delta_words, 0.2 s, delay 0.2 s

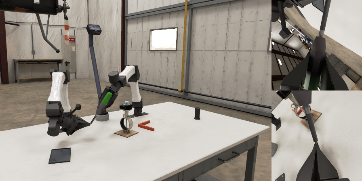R -261 407 1213, 78 48 41, 26 35 -90, 0. L -187 308 1198, -27 36 -89, 84 54 -4, 30. Camera 511, 0 17 99, 100 -2 0

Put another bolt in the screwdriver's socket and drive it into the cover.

R down 2 away 1 tipaway 0 L down 1 away 1 tipaway 0 close 10
